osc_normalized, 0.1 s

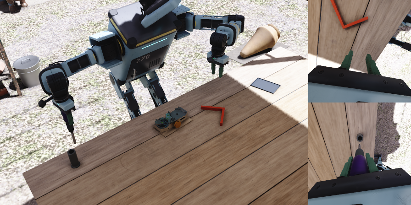R 419 -642 279, 0 0 -100, -99 -17 0, 36. L 472 198 182, 0 0 -100, -99 -16 0, 39. Base. Camera 1668 -934 1288, -68 40 -62, 56 82 -8

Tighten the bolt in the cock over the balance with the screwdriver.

[0.011, 0.133, -0.027, 0.000, 0.000, 0.000, 0.52, 0.000, 0.000, 0.000, 0.000, 0.000, 0.000, 0.29, 0.000, 0.000, 0.000]
